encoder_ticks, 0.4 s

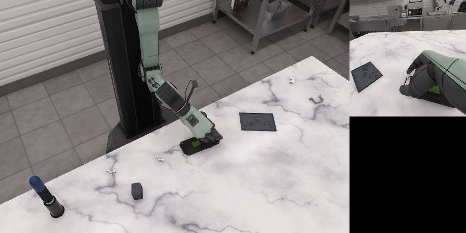R joints 16 -11 133 36 -83 14, 486 65 45, 10 62 -78, 99 -14 1, 27, tips 20 24 149, 20 88 150, 8 52 90, -13 49 80. Torso joints 514. Camera 1016 -461 996, -55 34 -76, 53 85 0
2228,1927,3558,2453,1106,2205,27,20,24,149,20,88,150,8,52,90,-13,49,80,514

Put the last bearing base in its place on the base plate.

2097,1908,3618,2427,1163,2149,28,20,23,149,20,89,150,7,52,90,-13,49,79,514
